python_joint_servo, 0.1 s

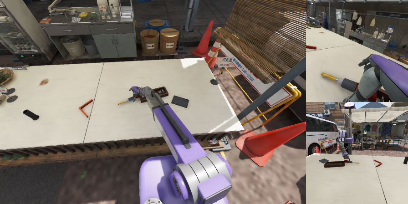R joints -15 72 122 48 -31 -31, 705 292 842, 2 46 -89, 93 32 19, 65, tips 15 -10 122, 16 103 119, 7 37 87, -9 32 79, -19 32 71. Torso joints 683. Base. Head -5 54. Camera 29 165 1653, 58 -5 -81, -9 -100 0
arm.servo_j([-0.268, 1.250, 0.122, 0.840, -0.536, -0.536])
arm.gripper.move(0.065)
arm.move_thumb(0.015, -0.010, 0.122)
arm.move_index(0.016, 0.103, 0.119)
arm.move_middle(0.007, 0.037, 0.087)
arm.move_ring(-0.009, 0.032, 0.079)
arm.move_little(-0.019, 0.032, 0.071)
torso.move(0.683)
base.move(0.000, 0.000, 0.000)
head.move(-0.088, 0.942)

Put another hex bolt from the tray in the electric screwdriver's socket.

arm.servo_j([-0.260, 1.248, 0.110, 0.785, -0.495, -0.457])
arm.gripper.move(0.058)
arm.move_thumb(0.015, -0.003, 0.122)
arm.move_index(0.016, 0.098, 0.120)
arm.move_middle(0.007, 0.036, 0.087)
arm.move_ring(-0.009, 0.031, 0.078)
arm.move_little(-0.018, 0.032, 0.071)
